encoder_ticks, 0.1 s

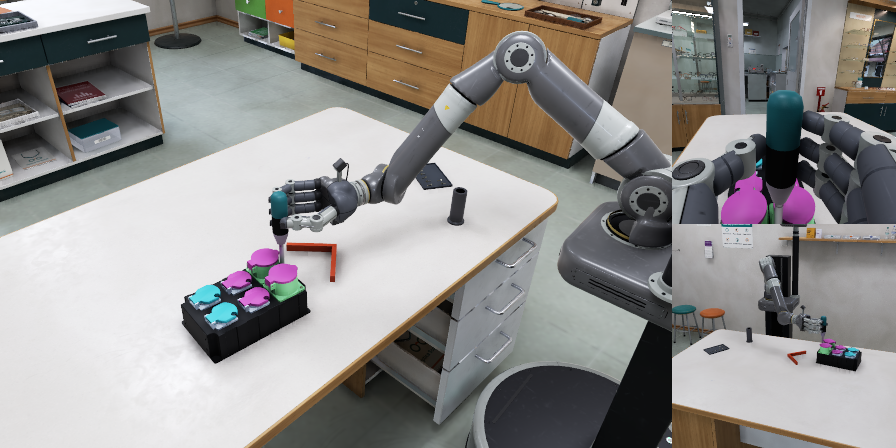R joints -10 50 22 101 104 69 -94, 636 512 226, 30 95 1, 95 -30 0, 29, tips 0 -28 175, 30 24 178, 0 24 178, -30 24 178. Torso joints 680. Base. Camera -129 1197 915, 55 -61 -57, -74 -67 1
1934,2618,2293,3194,3232,2830,982,29,0,-28,175,30,24,178,0,24,178,-30,24,178,680,0,0,2048

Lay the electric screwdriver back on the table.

1918,2618,2272,3193,3234,2837,985,14,0,-5,167,30,11,173,0,10,173,-30,9,173,680,0,0,2048
